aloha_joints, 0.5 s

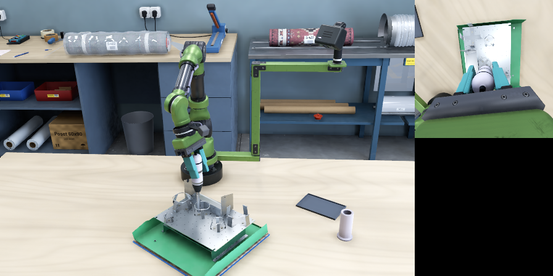R joints -18 3 -21 107 1 74 87, 379 52 237, 16 29 -94, 88 -48 0, 38. Camera 1553 246 907, -90 -13 -42, -12 99 -4
[-0.319, 0.058, -0.369, 1.873, 0.014, 1.285, 1.516, 0.41]

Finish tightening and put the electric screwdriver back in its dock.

[-0.317, 0.069, -0.369, 1.878, 0.026, 1.269, 1.511, 0.30]
